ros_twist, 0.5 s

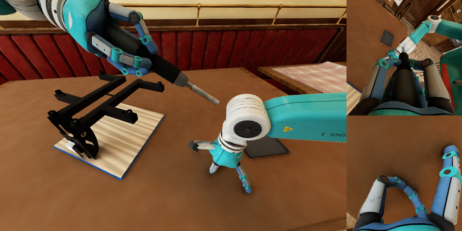R 349 -84 759, 0 0 -100, 82 -58 0, 0, tips 0 -5 111, 92 0 112, 0 6 111, -92 0 112. L 365 107 1061, 0 -89 -45, 0 -45 89, 22, tips 0 17 122, 17 0 123, 0 -18 122, -17 0 123. Base. Head 12 42. Camera 158 18 1124, 73 16 -67, 21 -98 0

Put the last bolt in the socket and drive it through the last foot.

right_twist: {linear: {x: 0.001, y: -0.020, z: 0.101}, angular: {x: 0.21, y: -0.01, z: 0.17}}
right_gripper: {position: 0.000}
right_thumb: {thumb_x: 0.000, thumb_y: 0.003, thumb_z: -0.001}
right_index: {index_x: 0.004, index_y: 0.000, index_z: -0.002}
right_middle: {middle_x: 0.000, middle_y: -0.006, middle_z: -0.004}
right_ring: {ring_x: 0.006, ring_y: 0.000, ring_z: 0.005}
left_twist: {linear: {x: 0.000, y: 0.000, z: 0.000}, angular: {x: 0.00, y: 0.00, z: 0.00}}
left_gripper: {position: 0.007}
left_thumb: {thumb_x: 0.000, thumb_y: 0.000, thumb_z: 0.000}
left_index: {index_x: 0.000, index_y: 0.000, index_z: 0.000}
left_middle: {middle_x: 0.000, middle_y: 0.000, middle_z: 0.000}
left_ring: {ring_x: 0.000, ring_y: 0.000, ring_z: 0.000}
cmd_vel: {linear: {x: 0.000, y: 0.000}, angular: {z: 0.000}}
head: {pan: 0.00, tilt: 0.00}
